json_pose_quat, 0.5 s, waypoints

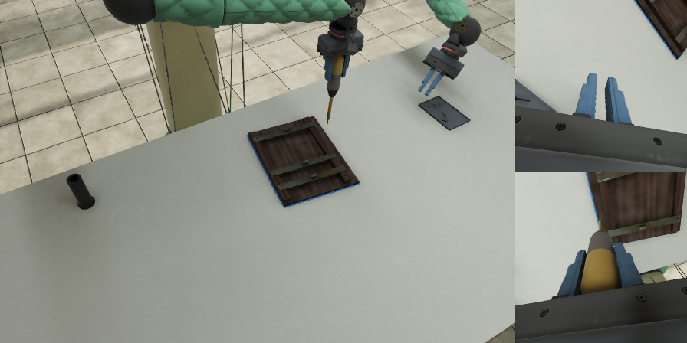R 683 179 258, 0 -1 -100, -13 -99 1, 35. L 740 509 115, 20 -71 -68, -85 -47 24, 13. Base. Camera 1433 -461 966, -58 30 -76, 47 88 -1
{"right": {"position": [0.683, 0.179, 0.258], "rotation": [0.003, 0.998, -0.065, 0.001], "gripper": 0.035}, "left": {"position": [0.740, 0.509, 0.115], "rotation": [0.291, 0.812, -0.426, 0.274], "gripper": 0.013}, "base": [0.000, 0.000, 0.000]}

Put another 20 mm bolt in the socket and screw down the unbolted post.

{"right": {"position": [0.679, 0.156, 0.218], "rotation": [0.004, 0.998, -0.064, 0.000], "gripper": 0.025}, "left": {"position": [0.771, 0.580, 0.094], "rotation": [0.076, 0.936, -0.338, 0.057], "gripper": 0.011}}
